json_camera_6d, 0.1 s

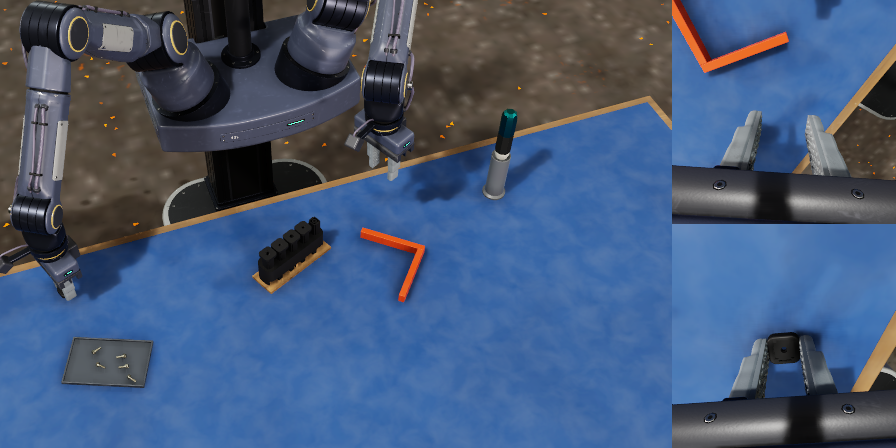R -519 122 1781, -1 63 78, -66 -59 47, 26. L 91 -110 1788, 3 60 80, -71 -55 45, 38. Base. Camera 1469, 1 -64 -77
{"right": {"position": [-0.519, 0.122, 1.781], "rotation": [-0.751, 0.510, -0.419, -0.660, -0.589, 0.465], "gripper": 0.026}, "left": {"position": [0.091, -0.110, 1.788], "rotation": [-0.708, 0.576, -0.409, -0.706, -0.550, 0.446], "gripper": 0.038}, "base": [0.000, 0.000, 0.000]}

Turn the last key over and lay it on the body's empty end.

{"right": {"position": [-0.518, 0.119, 1.778], "rotation": [-0.751, 0.510, -0.420, -0.660, -0.589, 0.466], "gripper": 0.000}, "left": {"position": [0.089, -0.109, 1.787], "rotation": [-0.708, 0.567, -0.421, -0.706, -0.552, 0.444], "gripper": 0.038}, "base": [0.000, 0.000, 0.000]}
